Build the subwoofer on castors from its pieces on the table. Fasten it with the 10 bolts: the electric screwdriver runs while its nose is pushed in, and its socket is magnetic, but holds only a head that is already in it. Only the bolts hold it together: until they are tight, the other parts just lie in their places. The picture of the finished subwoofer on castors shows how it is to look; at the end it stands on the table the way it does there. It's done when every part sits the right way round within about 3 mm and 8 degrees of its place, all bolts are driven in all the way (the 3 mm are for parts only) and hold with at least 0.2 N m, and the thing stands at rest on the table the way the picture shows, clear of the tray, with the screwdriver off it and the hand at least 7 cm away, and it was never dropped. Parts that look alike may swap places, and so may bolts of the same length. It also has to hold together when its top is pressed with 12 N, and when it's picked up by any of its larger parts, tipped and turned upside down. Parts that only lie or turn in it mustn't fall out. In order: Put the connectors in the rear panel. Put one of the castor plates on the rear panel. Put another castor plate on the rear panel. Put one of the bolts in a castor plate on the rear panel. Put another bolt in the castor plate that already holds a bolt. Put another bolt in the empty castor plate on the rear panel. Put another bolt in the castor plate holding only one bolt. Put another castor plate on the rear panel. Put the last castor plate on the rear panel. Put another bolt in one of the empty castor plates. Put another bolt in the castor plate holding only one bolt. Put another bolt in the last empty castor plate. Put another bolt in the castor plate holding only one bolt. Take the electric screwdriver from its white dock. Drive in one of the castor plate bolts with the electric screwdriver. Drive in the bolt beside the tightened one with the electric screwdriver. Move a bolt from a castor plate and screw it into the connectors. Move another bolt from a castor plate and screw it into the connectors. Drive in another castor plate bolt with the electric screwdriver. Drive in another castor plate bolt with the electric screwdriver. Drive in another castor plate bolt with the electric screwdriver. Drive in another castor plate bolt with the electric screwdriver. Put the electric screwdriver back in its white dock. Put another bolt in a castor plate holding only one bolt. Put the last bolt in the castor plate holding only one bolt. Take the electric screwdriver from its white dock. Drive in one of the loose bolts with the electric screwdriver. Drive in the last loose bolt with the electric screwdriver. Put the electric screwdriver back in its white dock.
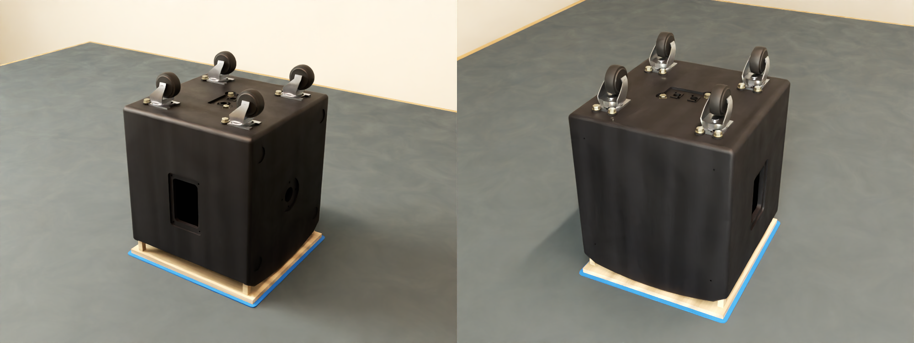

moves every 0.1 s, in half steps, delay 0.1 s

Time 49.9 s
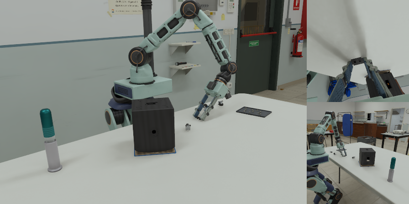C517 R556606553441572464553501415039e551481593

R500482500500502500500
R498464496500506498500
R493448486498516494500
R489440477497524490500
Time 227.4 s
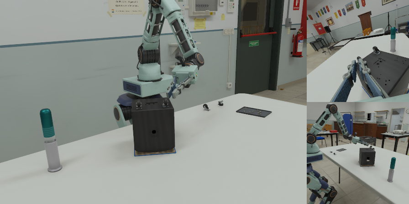C517 R519558485461529412409504542010e514466581

R577512522503476478505
R579520522505474478500
R571520522507472478500
R571518520509470476497
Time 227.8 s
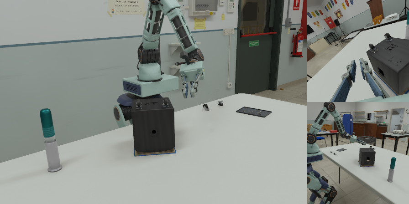C517 R538561490487537408405521522015e513461588

R567516517511472477500
R567518519513472479500e474492505
R567518519515470479500
R567516519517470479500
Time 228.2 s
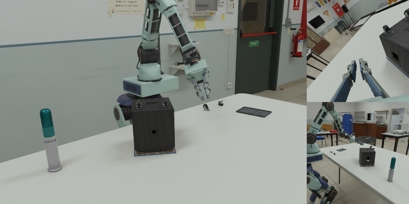C517 R553565494513546412406535504013e508460589

R565514521517470483500
R563516521519470485500
R561516523521470487500
R562516529523472489500
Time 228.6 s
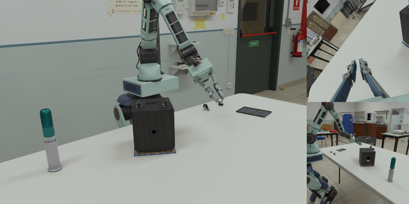C517 R565569499534553422411545492013e504459589

R562516535524472491500
R560518539526472493500
R558518541526472497500
R558518545528472501500
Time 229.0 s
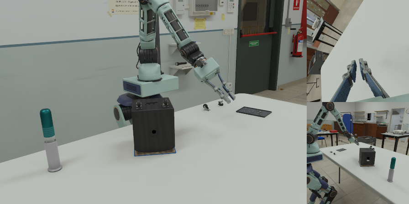C517 R579573507551564442416552484013e499460586

R557518547528474505500
R555520551526476507500
R555520557527478511500
R555518563527480515500
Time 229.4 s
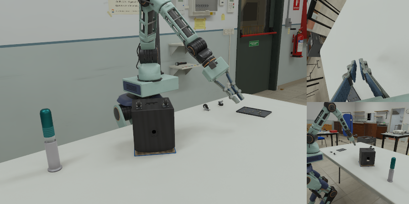C517 R591577518556575466417552479013e500462583

R554516567525482519500
R548518572521484521500
R548518576519486525500
R548520580517488527500
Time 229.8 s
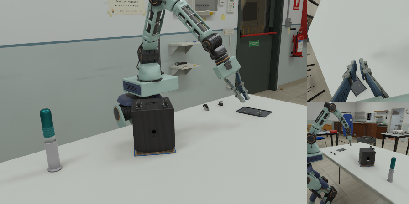C517 R602581533547587488413544476012e513463585

R550520582516490529500
R546518582512492529500
R546516586508494532500
R546518586504496530500
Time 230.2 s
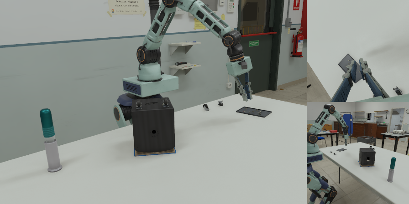C517 R613585554524597501407524473013e534467592

R546522586501498528500
R540526578499498524500
R536530572499498520500
R527536557499500514500
